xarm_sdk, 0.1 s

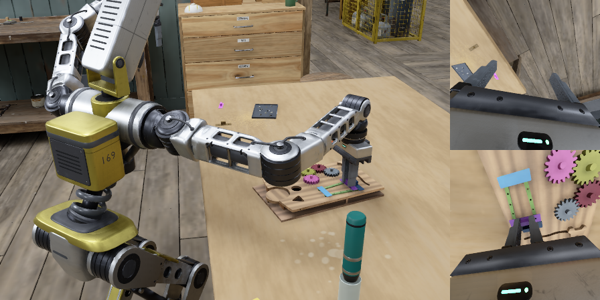R 325 -581 51, 0 0 -100, 58 82 0, 17. L 492 282 312, 1 0 -100, -1 100 0, 110. Base. Camera -767 -951 691, 73 52 -43, 56 -82 -4
right.set_servo_cartesian([325.3, -581.3, 51.3, 180.0, -0.3, 144.6])
right.set_gripper_position(131)
left.set_servo_cartesian([491.6, 281.9, 311.7, 179.8, 0.3, -179.7])
left.set_gripper_position(850)
base.move(0.0, 0.0, 0.0)

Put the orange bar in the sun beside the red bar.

right.set_servo_cartesian([325.3, -581.3, 48.3, 180.0, -0.3, 144.7])
right.set_gripper_position(93)
left.set_servo_cartesian([491.6, 281.9, 311.6, 179.8, 0.3, -179.7])
